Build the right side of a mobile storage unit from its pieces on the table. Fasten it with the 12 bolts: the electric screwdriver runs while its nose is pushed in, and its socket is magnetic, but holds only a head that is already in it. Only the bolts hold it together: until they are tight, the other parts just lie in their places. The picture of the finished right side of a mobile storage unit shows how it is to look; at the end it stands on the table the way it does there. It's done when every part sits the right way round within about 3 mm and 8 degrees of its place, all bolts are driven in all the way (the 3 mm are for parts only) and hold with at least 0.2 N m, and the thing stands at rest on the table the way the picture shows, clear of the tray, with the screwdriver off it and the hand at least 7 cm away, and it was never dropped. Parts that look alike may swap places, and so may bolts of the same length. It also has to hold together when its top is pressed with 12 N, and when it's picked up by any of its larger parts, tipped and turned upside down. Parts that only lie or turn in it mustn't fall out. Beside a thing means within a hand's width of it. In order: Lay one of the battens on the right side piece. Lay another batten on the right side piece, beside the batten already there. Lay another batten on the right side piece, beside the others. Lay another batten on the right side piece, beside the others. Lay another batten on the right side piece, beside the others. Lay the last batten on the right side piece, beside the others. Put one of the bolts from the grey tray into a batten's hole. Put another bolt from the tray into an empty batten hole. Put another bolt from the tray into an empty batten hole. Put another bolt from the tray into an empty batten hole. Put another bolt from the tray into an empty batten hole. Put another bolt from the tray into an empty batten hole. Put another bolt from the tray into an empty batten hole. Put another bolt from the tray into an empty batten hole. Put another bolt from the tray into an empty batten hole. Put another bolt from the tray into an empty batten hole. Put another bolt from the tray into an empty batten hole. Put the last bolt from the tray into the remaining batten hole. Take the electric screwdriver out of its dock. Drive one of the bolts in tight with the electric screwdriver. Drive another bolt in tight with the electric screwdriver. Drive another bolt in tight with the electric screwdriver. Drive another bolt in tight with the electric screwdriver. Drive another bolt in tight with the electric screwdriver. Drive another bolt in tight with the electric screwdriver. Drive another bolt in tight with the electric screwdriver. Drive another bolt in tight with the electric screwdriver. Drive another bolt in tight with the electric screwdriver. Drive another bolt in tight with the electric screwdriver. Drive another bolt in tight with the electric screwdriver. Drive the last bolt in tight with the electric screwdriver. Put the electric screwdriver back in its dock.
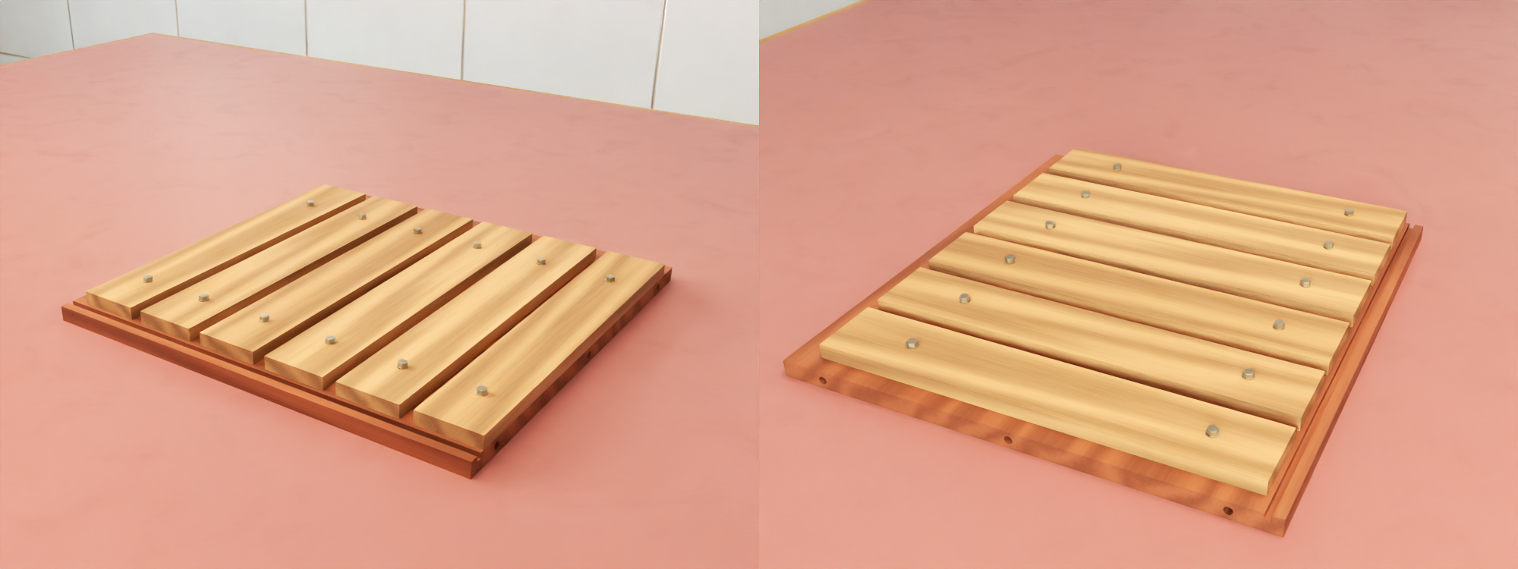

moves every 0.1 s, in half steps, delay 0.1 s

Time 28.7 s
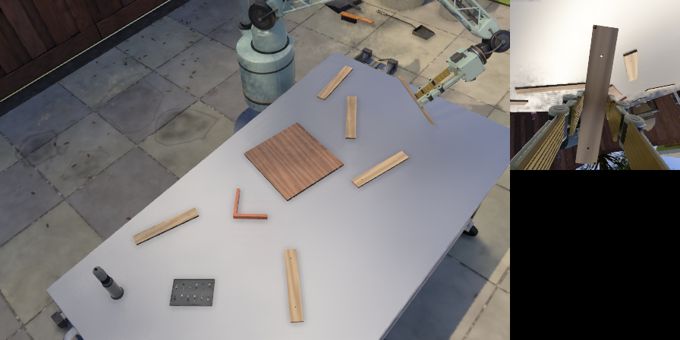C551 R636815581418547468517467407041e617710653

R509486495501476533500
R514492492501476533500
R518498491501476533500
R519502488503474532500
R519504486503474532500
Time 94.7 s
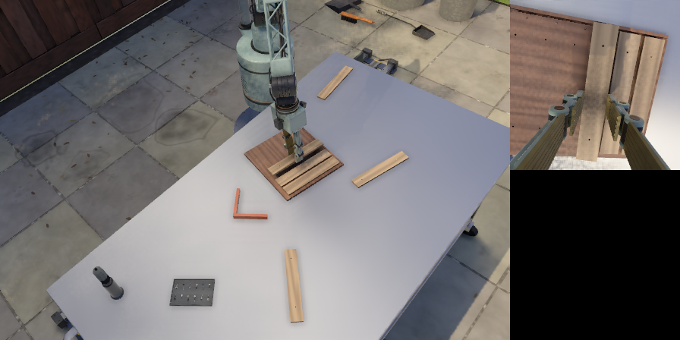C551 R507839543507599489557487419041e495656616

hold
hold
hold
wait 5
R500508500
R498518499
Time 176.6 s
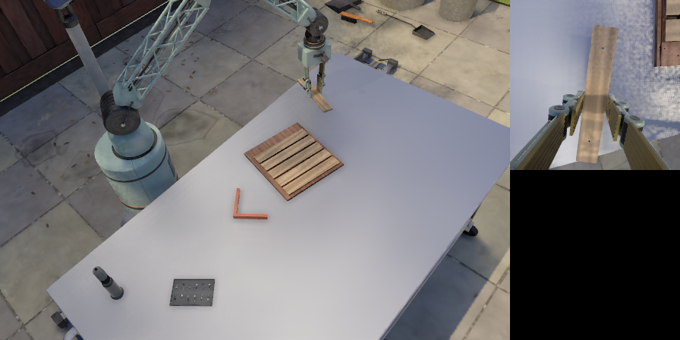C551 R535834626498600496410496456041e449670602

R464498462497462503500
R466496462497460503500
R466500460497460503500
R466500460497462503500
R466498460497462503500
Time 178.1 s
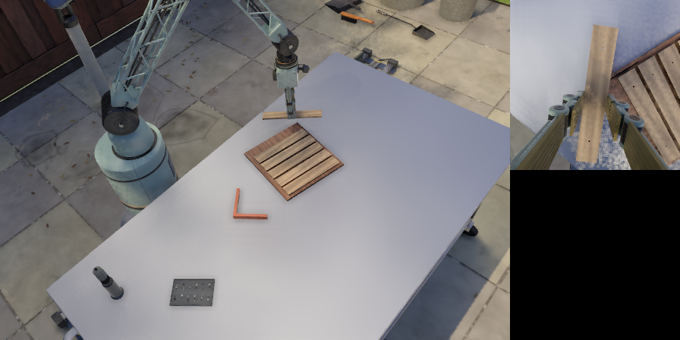C551 R508834597502599490497490401041e433653587

R460500453497462503500
R459500451497462503500
R458502449497460503500
R456502448497462503500
R456504448497462503500
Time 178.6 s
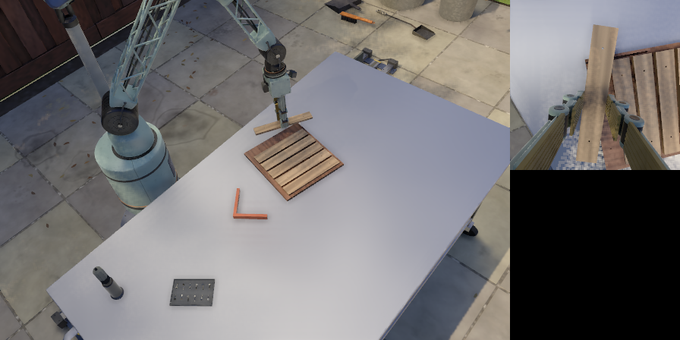C551 R497834586505599489532488406041e428648580

R457510450497464503500
R468522461497474503500
R481530476497486503500
R491524490499494502500
hold
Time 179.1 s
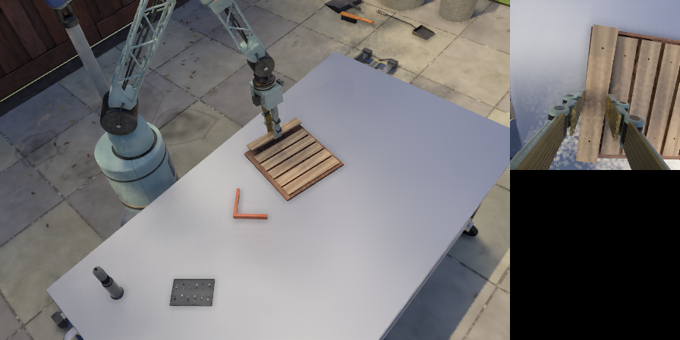C551 R487838575507599490556488418041e427646574

hold
hold
hold
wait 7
R500506500
R498516501
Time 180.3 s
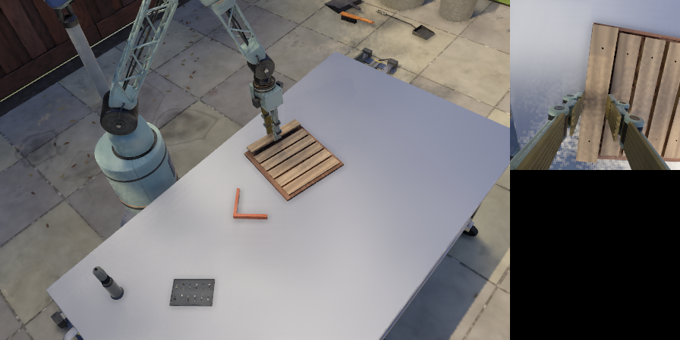C551 R486839575506599490557488419041e428647574

R498522501
R500520500
R500514500
hold
hold
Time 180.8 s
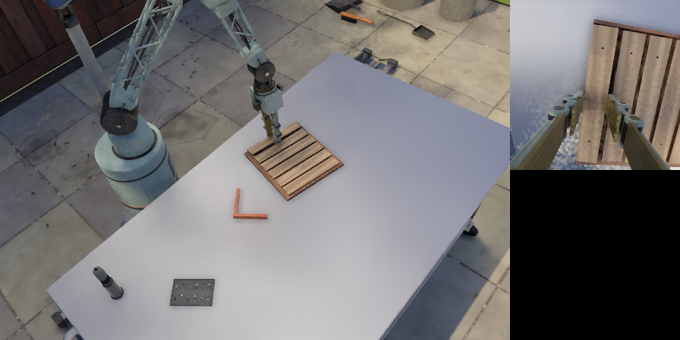C551 R486844575506599490557488419041e431650575

hold
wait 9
R501502498
R503504497500500500515
R503504497500500500509
hold
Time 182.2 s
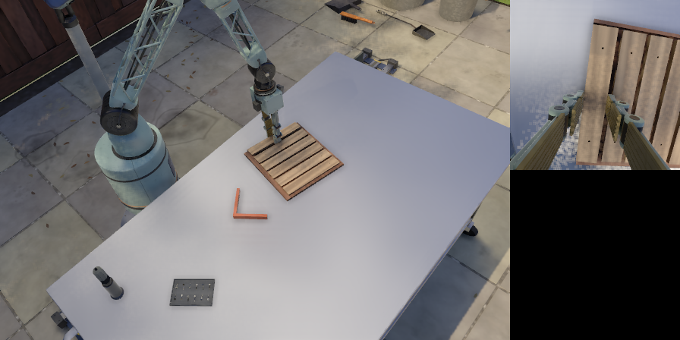C551 R487844575506599490557488419041e432650574

hold
hold
hold
hold
hold
hold
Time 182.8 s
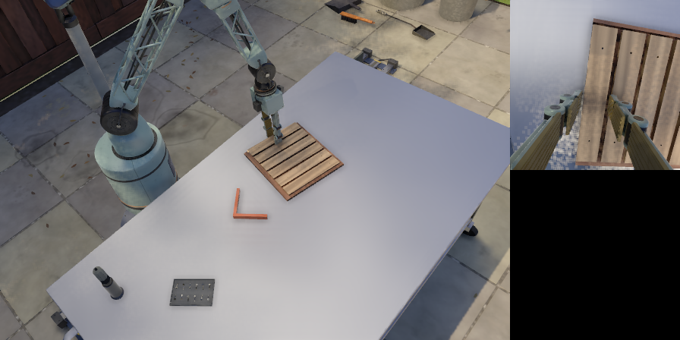C551 R487844575506599490557488419050e432650574

hold
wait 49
R500500500
R498486501
R498468501
R500452500
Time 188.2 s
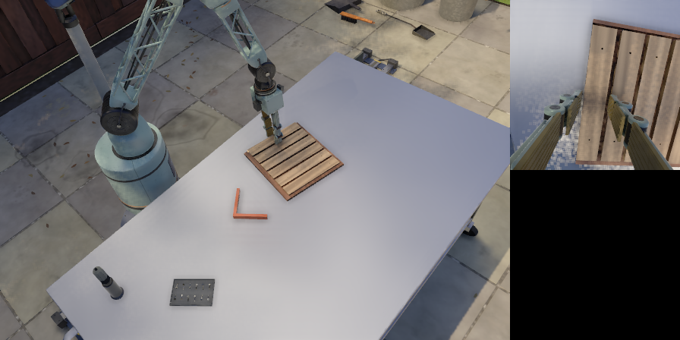C551 R487843575506599490557488419050e431650574

R502450499
R502464499
hold
hold
R500502500
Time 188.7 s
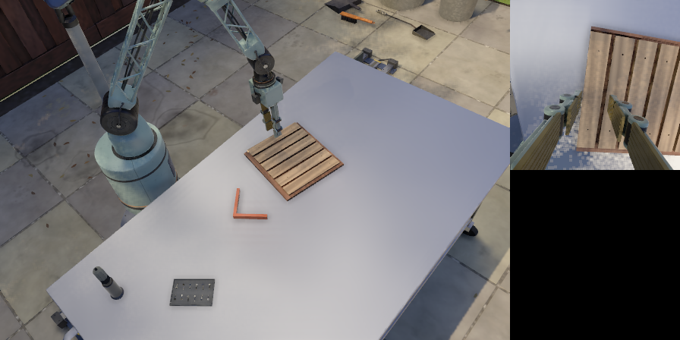C551 R487834575506599490557488419050e423644573

hold
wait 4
B497498500
B490495500
B481491499
B472486499
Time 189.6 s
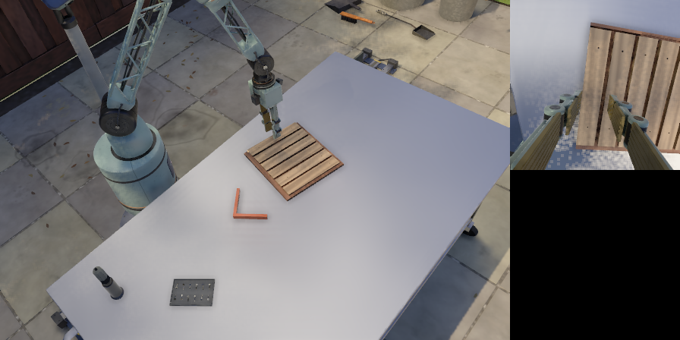C551 R485834573506599489557488419050e422644572

B464482499
B456479499
B450475499
B444472499
B440471499
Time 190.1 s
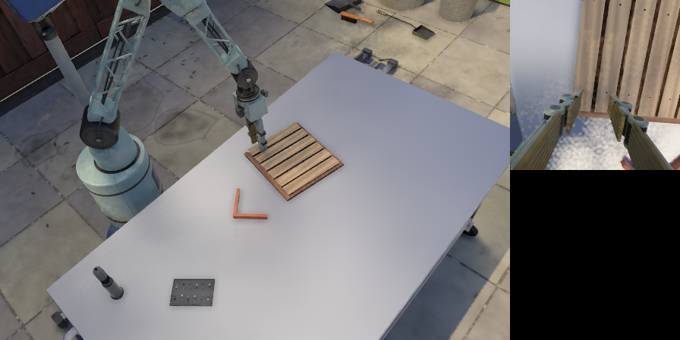C551 R469834555506599489557488418050e408644556

B437469498
B436467498
B434467498
B435468499
B437468499
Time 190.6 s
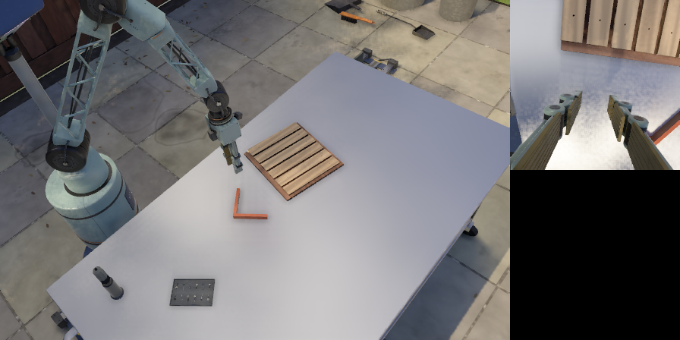C551 R443834528506599490556488418050e383644530

B440470498
B444472498
B449474499
B456477499
B463481499
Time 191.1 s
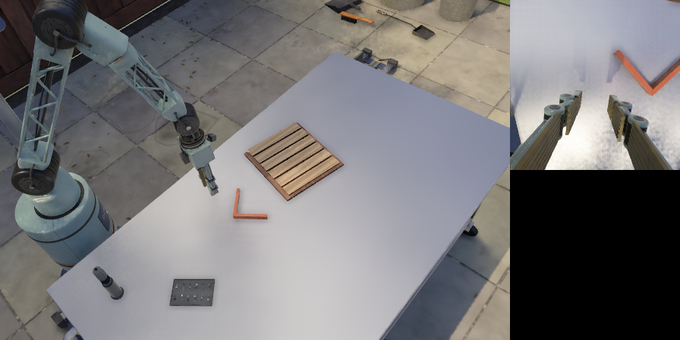C551 R421834503506599490556488418050e359644505

B471485499
B479489500
B487494500
hold
hold
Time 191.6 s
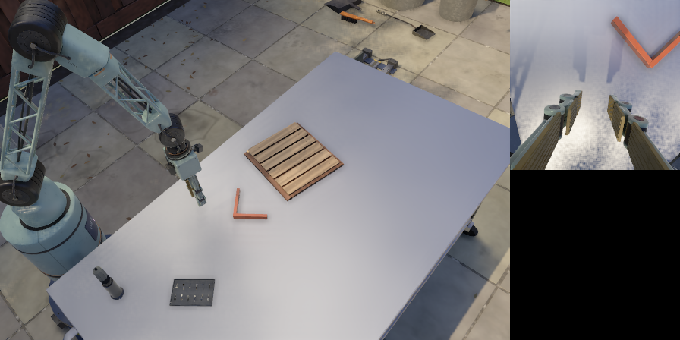C551 R411834494506599490556488418050e348644493

hold
hold
hold
hold
hold
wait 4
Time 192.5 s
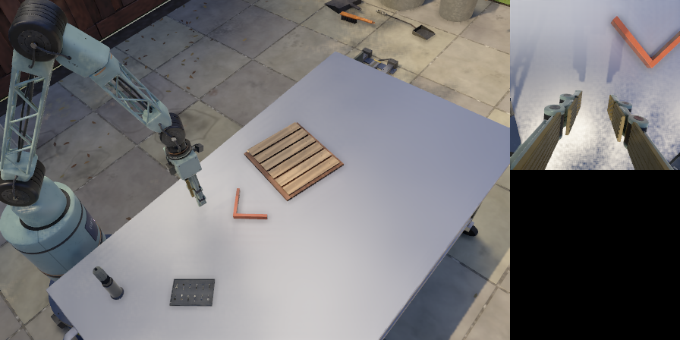C551 R411834494506599490556488418050e348644493

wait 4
R500498500500500500472
R500482494497496503500
R499466484491492507500
R498466465484488511500
R500480448477482515500
R500496442472480518500
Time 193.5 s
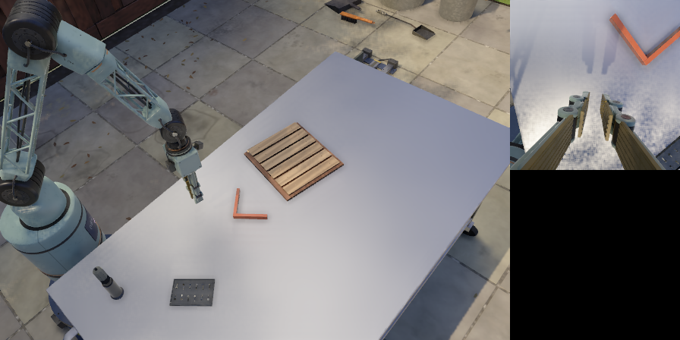C551 R411829490503599485560486421022e345643493

R501504446470478519500
R504506447470478519500
R504506449468478518500
R503508451468478518500
R503510453468478518500
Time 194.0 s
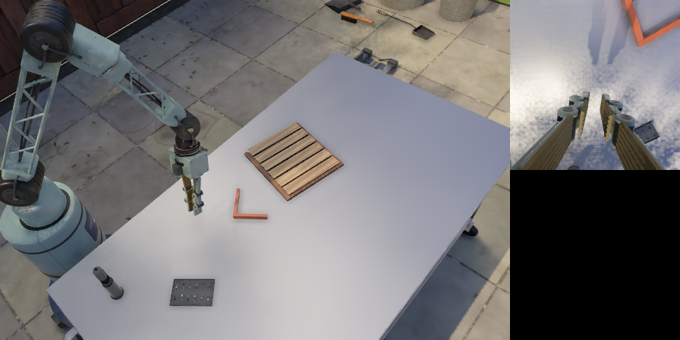C551 R410830476492593463576482438022e354648496

R504510455470478517500
R504512457470478517500
R502512456468478518500
R502510456468478518500
R500510456470476517500
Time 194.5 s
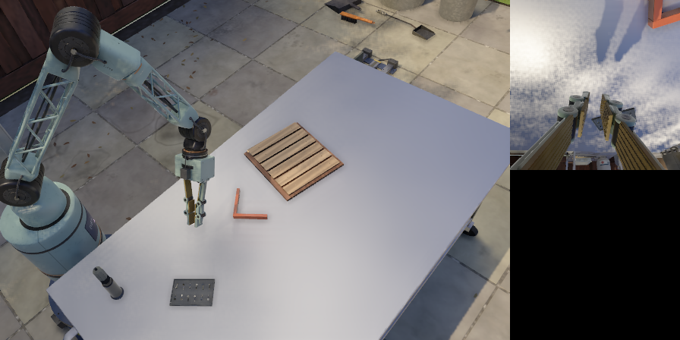C551 R410833463487579440589483458022e366658502

R500512456470476517500
R501514454470478517500
R503516453470478517500
R503516451470476519500
R500518450470476519500
